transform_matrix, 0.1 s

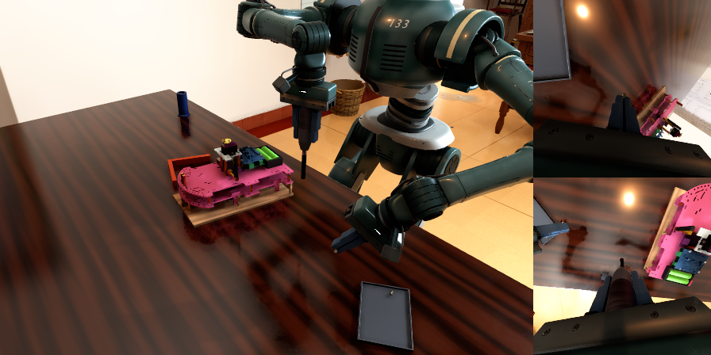R 433 81 240, 0 0 -100, 34 -94 0, 31. L 497 264 75, 29 -60 -75, 43 -62 66, 2. Base. Camera 1024 696 634, -53 -68 -51, -79 62 0
right matrix: 0.939 0.343 0.004 0.433 0.343 -0.939 0.004 0.081 0.005 -0.002 -1.000 0.240; gripper: 0.031
left matrix: 0.855 0.428 0.291 0.497 0.512 -0.615 -0.599 0.264 -0.077 0.662 -0.746 0.075; gripper: 0.002
base: 0.000 0.000 0.000

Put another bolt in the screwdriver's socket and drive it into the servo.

right matrix: 0.939 0.343 0.005 0.433 0.343 -0.939 0.004 0.081 0.006 -0.002 -1.000 0.241; gripper: 0.000
left matrix: 0.946 0.119 0.302 0.484 0.298 -0.691 -0.659 0.239 0.131 0.713 -0.689 0.079; gripper: 0.000
